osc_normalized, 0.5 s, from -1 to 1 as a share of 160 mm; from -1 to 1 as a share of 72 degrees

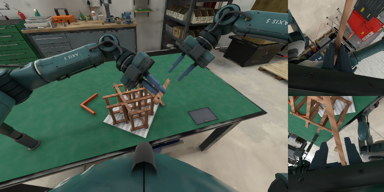R 461 -123 320, -18 60 -78, -50 -74 -45, 36. L 350 -50 327, -49 -75 -45, 17 -59 79, 8. Base. Head 0 45. Camera 111 0 548, 71 0 -71, 0 -100 0

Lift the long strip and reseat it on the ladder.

[-0.043, 0.143, -0.195, 0.000, -0.010, 0.004, 0.35, 0.000, 0.000, 0.000, 0.000, 0.000, 0.000, 1.00, 0.000, 0.000, 0.000, 0.000, 0.000]
